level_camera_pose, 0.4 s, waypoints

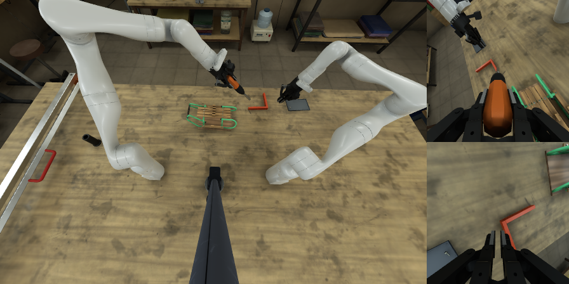R 418 690 593, -39 92 -7, -88 -35 34, 9. L 91 537 576, 68 74 0, -42 38 -83, 33. Camera 803, 0 91 41, 100 0 0
R604672398461592493412465534009 L523634394568574500458538417033

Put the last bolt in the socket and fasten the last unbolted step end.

R621677402455589495411456507009 L523637394569573499458538418023
